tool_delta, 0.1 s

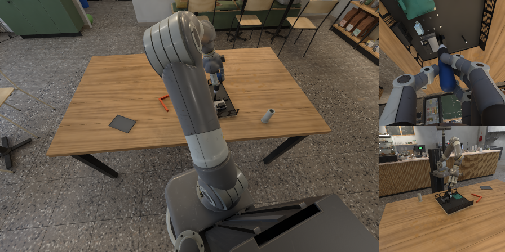R 163 562 684, 37 92 8, 12 -13 99, 25, tips 0 -16 175, 30 5 173, 0 32 180, -30 7 175. Base. Head -22 57. Camera 781, 0 84 55, 100 0 0

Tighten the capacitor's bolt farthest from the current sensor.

R500501500500500500485t500519492i500500500m500467489r500500500 E500500
